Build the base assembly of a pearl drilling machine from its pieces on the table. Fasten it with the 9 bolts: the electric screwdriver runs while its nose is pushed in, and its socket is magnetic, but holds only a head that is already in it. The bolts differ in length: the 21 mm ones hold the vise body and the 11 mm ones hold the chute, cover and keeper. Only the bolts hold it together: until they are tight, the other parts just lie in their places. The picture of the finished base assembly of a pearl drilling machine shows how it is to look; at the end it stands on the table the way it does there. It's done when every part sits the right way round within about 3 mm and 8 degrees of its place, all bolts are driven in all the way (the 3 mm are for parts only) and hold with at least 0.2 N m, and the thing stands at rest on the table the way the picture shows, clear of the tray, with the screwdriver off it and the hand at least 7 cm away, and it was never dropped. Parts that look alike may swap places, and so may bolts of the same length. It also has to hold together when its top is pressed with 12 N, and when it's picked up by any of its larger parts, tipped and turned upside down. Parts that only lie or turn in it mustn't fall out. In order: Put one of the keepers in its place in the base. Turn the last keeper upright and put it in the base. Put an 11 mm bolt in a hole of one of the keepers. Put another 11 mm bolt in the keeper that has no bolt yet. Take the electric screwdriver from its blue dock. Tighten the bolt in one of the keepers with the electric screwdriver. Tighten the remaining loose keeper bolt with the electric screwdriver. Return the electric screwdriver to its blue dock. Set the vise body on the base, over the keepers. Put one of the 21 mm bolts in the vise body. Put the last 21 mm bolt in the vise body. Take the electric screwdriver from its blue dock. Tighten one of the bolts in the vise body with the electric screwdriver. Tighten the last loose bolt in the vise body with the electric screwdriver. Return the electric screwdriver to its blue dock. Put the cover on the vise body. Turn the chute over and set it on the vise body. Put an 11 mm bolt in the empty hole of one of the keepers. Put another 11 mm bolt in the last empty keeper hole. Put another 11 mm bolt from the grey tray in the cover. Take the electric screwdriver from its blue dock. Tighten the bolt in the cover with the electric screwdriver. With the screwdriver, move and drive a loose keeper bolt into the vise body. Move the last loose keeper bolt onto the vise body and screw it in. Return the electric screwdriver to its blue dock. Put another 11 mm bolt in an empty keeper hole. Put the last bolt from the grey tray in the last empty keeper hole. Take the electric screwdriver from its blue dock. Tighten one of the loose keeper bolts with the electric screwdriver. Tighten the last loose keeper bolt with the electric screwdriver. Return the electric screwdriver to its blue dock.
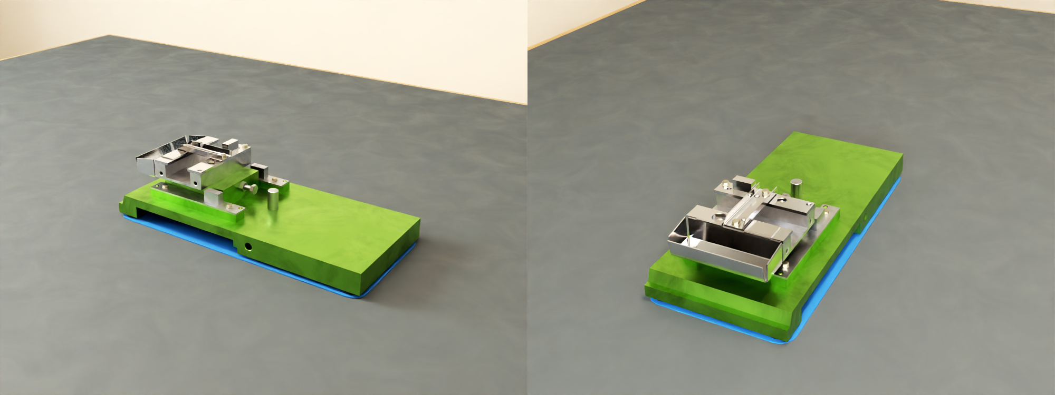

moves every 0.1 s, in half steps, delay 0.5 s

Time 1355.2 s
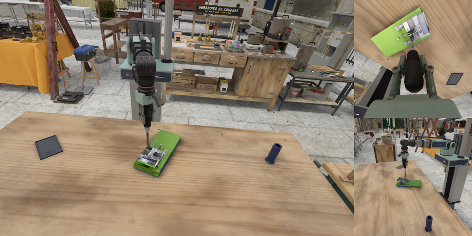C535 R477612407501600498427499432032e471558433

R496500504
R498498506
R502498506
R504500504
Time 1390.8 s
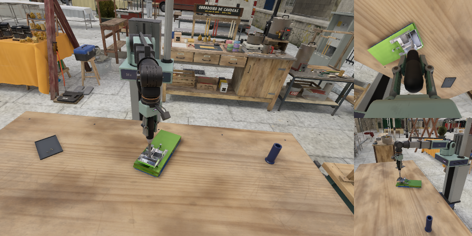C535 R482614391498600498427497432031e478560416

hold
R500510498
hold
hold
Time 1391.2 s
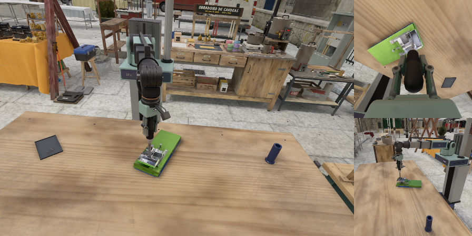C535 R482615391498600498427497432031e478560417

hold
hold
hold
hold
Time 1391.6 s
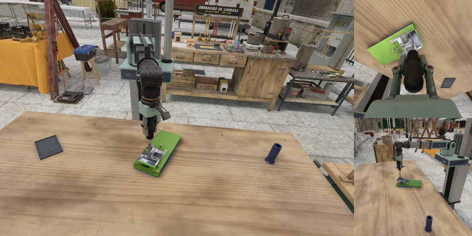C535 R482615391498600498428497431032e478560417

hold
hold
hold
hold
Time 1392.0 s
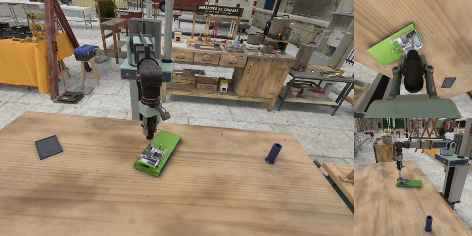C535 R482615391498600498427497432032e478560416

hold
hold
hold
hold
hold
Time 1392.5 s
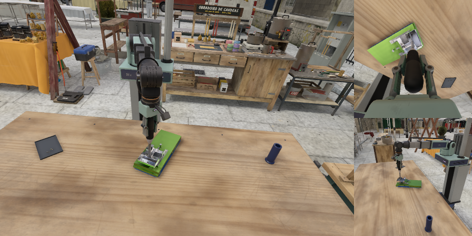C535 R482615391498600498427497432032e478560416

hold
hold
hold
hold
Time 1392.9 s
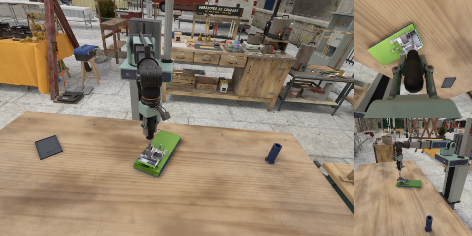C535 R482615391498600498427497432032e478560416

hold
hold
hold
hold
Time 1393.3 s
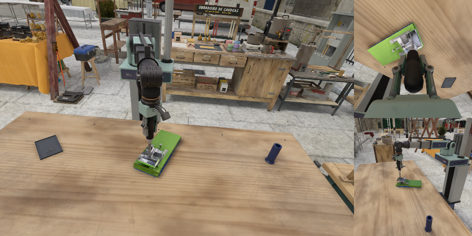C535 R482615391498600498427497432032e478560416

hold
hold
hold
hold
hold
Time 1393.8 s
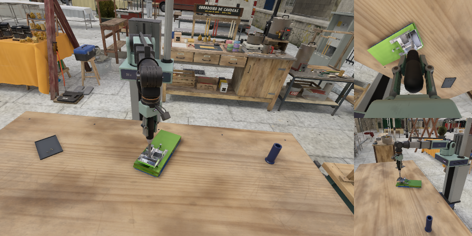C535 R482615391498600498427497432032e478560416

hold
hold
hold
hold
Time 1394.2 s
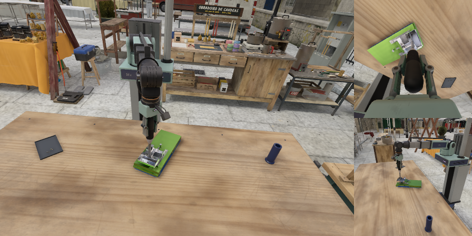C535 R482615391498600498427497432032e478560416

hold
hold
hold
hold
